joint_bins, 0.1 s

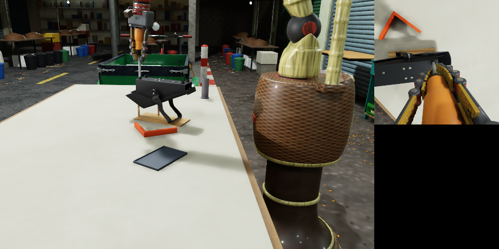R joints -3 21 21 81 -3 52 119, 693 18 266, 10 -4 -99, 90 -42 10, 26. Torso joints 215. Base. Camera 454 1289 400, 3 -95 -31, -100 -3 1

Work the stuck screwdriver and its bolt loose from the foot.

128 129 128 127 128 129 128 13 128 128 128 128
